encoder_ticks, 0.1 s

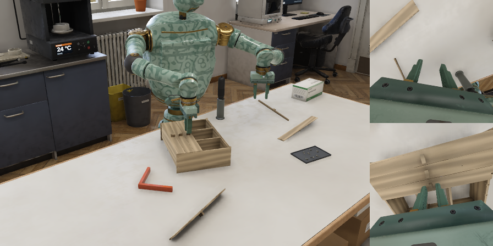R joints 94 22 -94 64 118 -99 -12, 610 -164 116, 0 0 -100, -100 9 0, 22. L joints 69 49 -53 109 125 -136 78, 479 266 168, 0 0 -100, -40 -92 0, 44. Torso joints 280. Base. Camera 2042 -697 834, -86 31 -41, 34 94 0
3115,2302,981,2781,3386,921,1909,22,2829,2609,1441,3285,3474,502,2938,44,280,0,0,2048

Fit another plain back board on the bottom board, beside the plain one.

3139,2324,983,2821,3411,893,1926,22,2786,2626,1503,3235,3458,488,2780,48,281,0,0,2048
